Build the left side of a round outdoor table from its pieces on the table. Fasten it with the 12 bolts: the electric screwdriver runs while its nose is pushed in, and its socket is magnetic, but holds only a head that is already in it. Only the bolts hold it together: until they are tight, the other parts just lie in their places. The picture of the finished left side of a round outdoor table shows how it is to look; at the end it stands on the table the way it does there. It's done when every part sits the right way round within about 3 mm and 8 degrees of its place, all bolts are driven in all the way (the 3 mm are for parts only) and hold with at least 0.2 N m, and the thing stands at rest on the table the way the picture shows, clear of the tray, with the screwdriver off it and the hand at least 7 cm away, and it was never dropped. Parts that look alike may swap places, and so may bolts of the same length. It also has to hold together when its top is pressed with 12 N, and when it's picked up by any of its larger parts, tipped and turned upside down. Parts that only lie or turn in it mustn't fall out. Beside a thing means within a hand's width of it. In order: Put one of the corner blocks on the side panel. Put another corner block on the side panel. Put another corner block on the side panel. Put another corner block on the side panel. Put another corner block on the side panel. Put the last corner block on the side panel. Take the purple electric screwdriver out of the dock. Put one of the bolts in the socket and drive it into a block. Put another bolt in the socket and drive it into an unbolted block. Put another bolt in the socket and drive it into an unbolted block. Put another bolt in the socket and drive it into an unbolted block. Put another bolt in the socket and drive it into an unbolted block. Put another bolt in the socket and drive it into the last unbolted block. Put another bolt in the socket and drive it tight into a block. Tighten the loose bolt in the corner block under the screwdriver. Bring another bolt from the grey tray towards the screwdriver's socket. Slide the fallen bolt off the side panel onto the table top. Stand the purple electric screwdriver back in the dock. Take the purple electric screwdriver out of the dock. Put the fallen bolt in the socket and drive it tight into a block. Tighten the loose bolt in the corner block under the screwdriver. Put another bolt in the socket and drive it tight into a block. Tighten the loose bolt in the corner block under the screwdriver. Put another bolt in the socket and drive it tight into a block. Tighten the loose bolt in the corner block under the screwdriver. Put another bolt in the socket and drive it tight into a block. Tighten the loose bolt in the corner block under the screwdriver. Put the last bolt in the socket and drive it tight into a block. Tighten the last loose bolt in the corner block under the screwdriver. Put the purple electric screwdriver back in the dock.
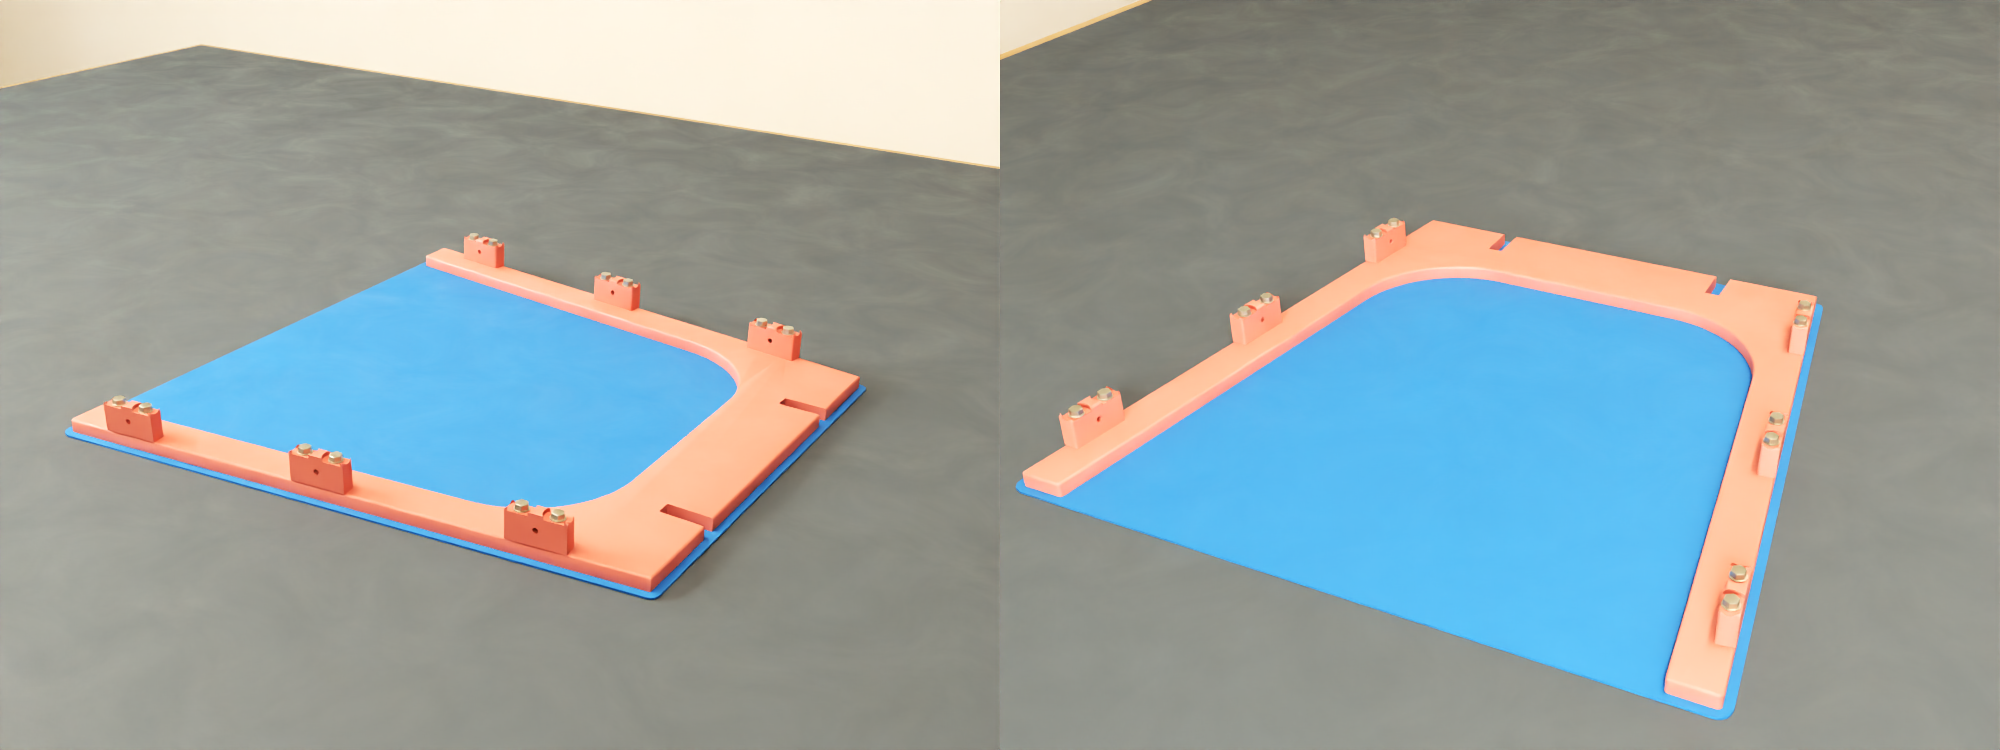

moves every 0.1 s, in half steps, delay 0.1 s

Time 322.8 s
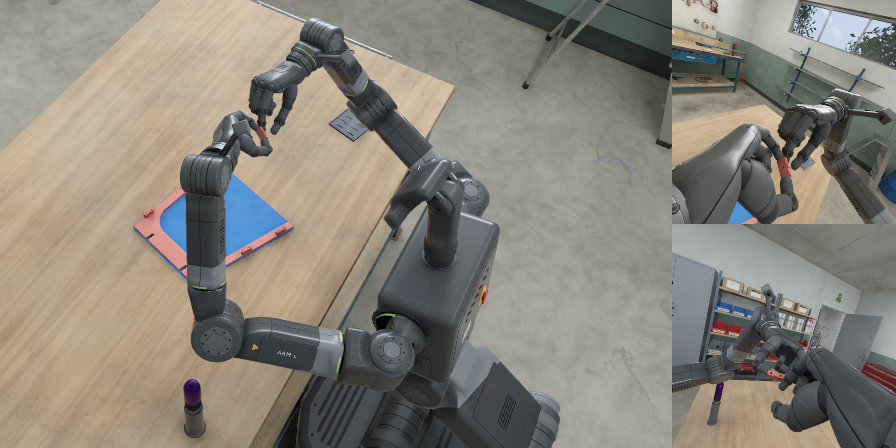C553 R500781513484575435428447456008t515531624i515563626m507544574r490540566l479540560e563824578 L498780506572552545551504414013t517473606i517433607m506455563r490457556l478458551e485821421

hold
hold
Ri499502499
hold
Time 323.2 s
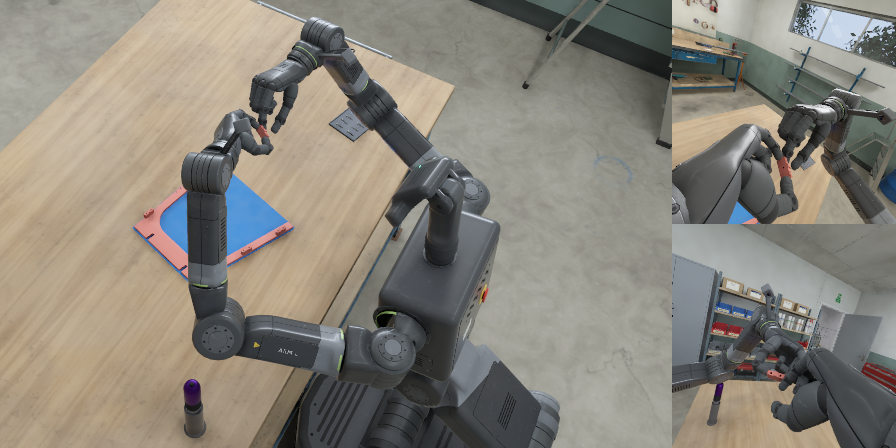C553 R501781514484574435428446456007t515531624i515563626m507544574r490540566l479540560e562824578 L499780508572553545551504414013t517473606i517433607m506455563r490457556l478458551e485822421

hold
hold
Ri499503501
hold
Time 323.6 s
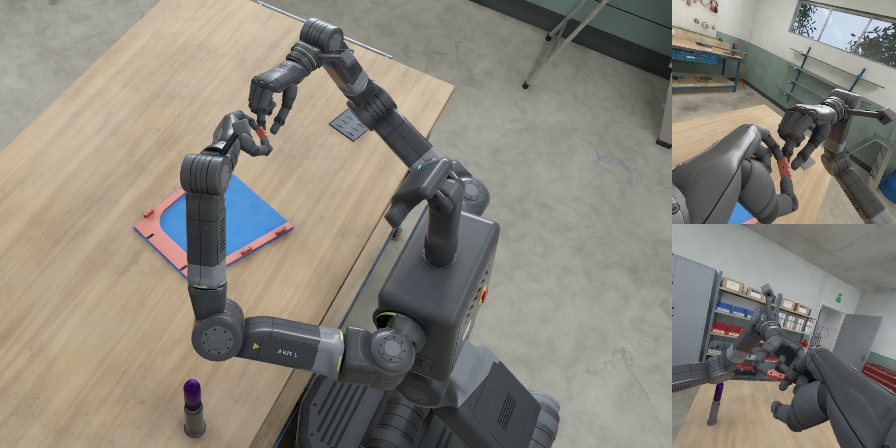C553 R501781514484575435428446456007t515531624i515562624m507544574r490540566l479540560e562824577 L499780507572553545551504414013t517473606i517433607m506455563r490457556l478458551e485822421

hold
Ri499503501
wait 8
R503494497499500502500
R501484493498498506500
R500476487498498512500 Lt500494498
R500468484497498513500i499503501
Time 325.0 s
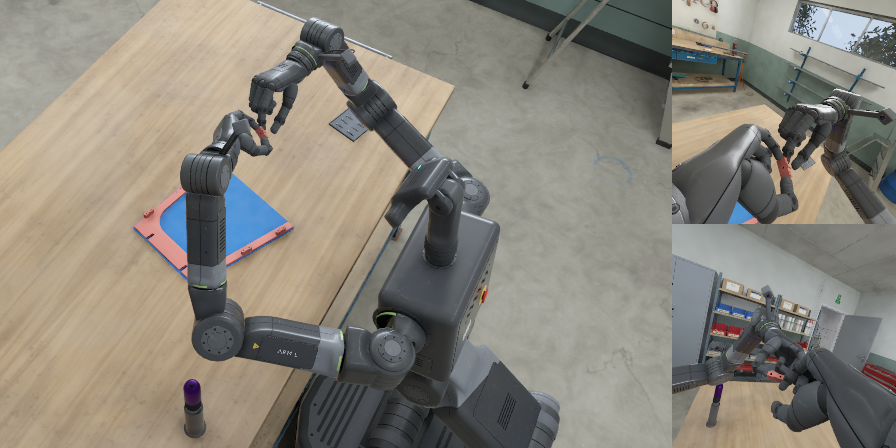C553 R501780514483574435429445456007t515531624i515562625m507544574r490540566l479540560e562824577 L499780507572553545551504414013t517473606i517433607m506455563r490457556l478458551e485822421

R498470483497498513500
R496482479497498510500i499506502
R493496477498498509500
R495504481i500502500
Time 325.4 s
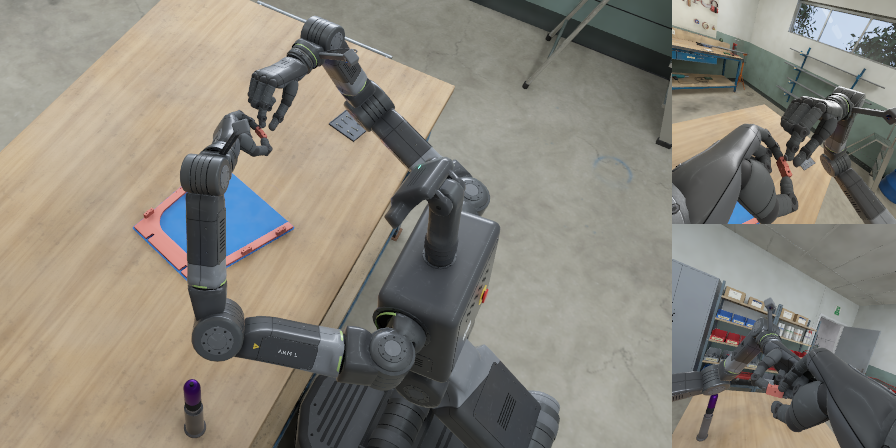C553 R500775511479571433434439456008t515531624i515563626m507544574r490540566l479540560e560823575 L499780507572553545551504414013t516473606i517433607m506455563r490457556l478458551e485822421

R497504487i500498499 L501498498
R501504493
R502502494
hold
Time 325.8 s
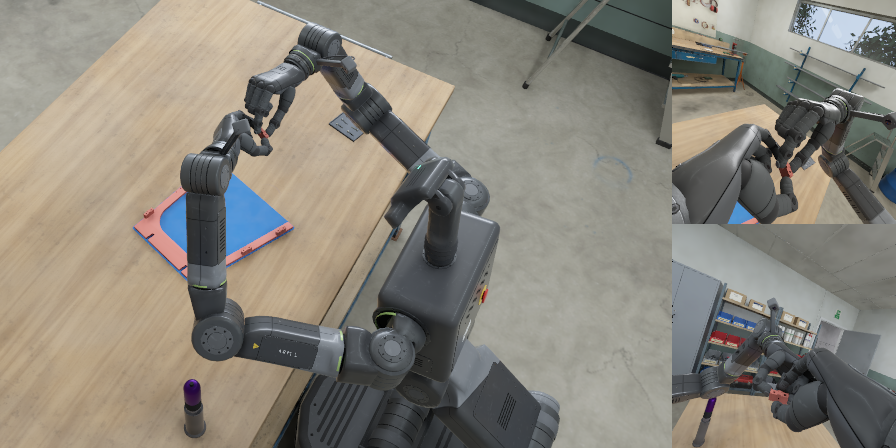C553 R499776508477570433436437456008t515531624i515563626m507544574r490540566l479540560e559824575 L499780507572553545551504414013t516473606i517433607m506455563r490457556l478458551e485822421

Lt501494498
hold
hold
hold
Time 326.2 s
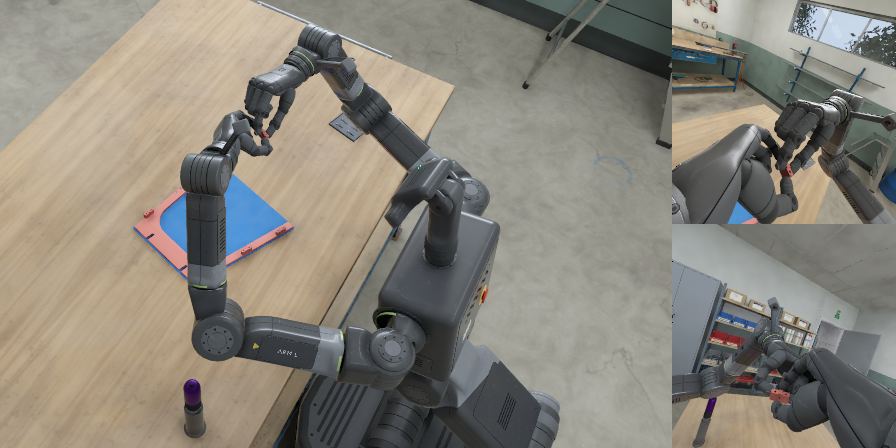C553 R499777508477570433436437456008t515531624i515563626m507544574r490540566l479540560e559824575 L499780507572553545551504414013t516473606i517434607m506455563r490457556l478458551e485822421

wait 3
Rt500504500i501495500
Rt500505500i501494500
Ri501494500
Rt500504500i500494500
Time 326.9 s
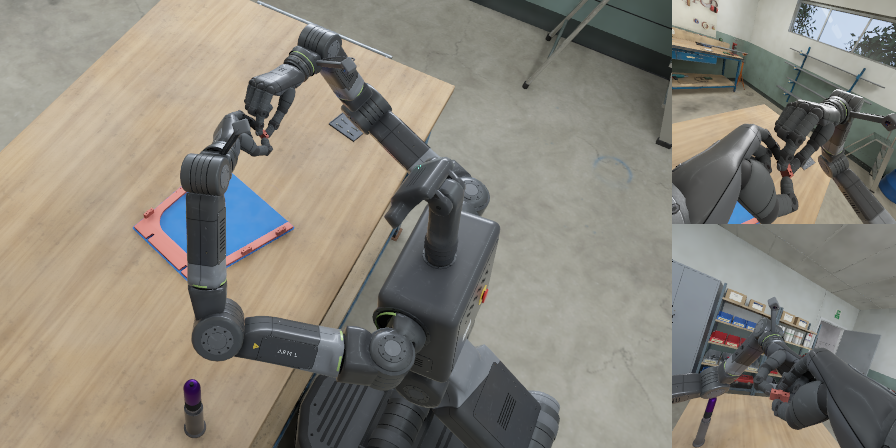C553 R499777508477570433436437456002t515534624i516559626m507544574r490540566l479540560e559824575 L499780507572553545551504414013t517473607i517434607m506455563r490457556l478458551e485822421

Rt500504500i500499500
Rt500504500
Rt500501500i501495499
Rt501505498i502490497m500500499r500500499l500500499
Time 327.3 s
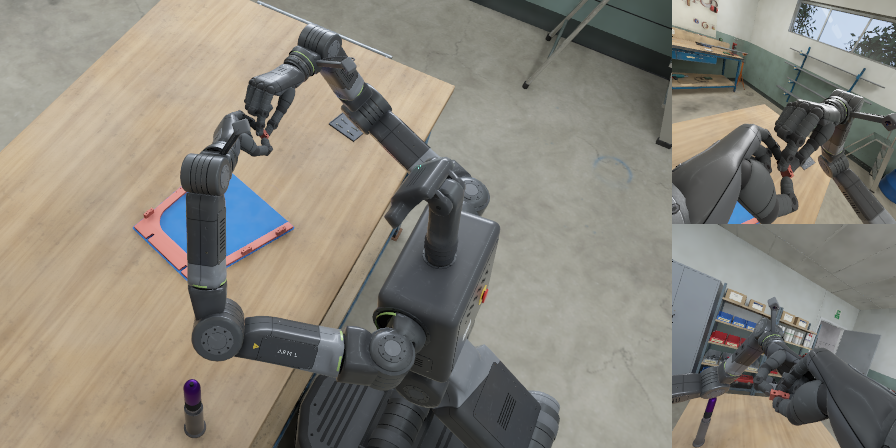C553 R499777508477570433436437456000t515537625i516558626m507544574r490540566l479540560e559824575 L499780507572553545551504414013t517473607i517434607m506455563r490457556l478458551e485822421

Rt501509496i502485495m500500497r500500497l500500497
Rt501511496i502486495 Lt501493497
Ri502488496m500500497r500500497
Rm500500497r500500497l501501498
